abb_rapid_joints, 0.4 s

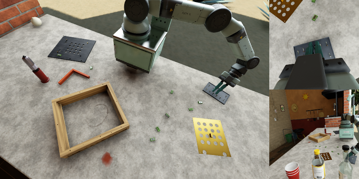R joints -106 85 -10 44 -22 77 136, -4 544 31, 59 -24 -77, -39 -92 0, 11. Camera 604 231 644, -51 -19 -84, -44 89 6
MoveAbsJ [-105.8,84.8,-10.2,44.5,-21.7,76.6,135.8], vmax, fine, tool0;
g_MoveTo 11.0;

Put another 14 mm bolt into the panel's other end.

MoveAbsJ [-105.2,87.5,-7.7,39.9,-25.3,80.4,136.8], vmax, fine, tool0;
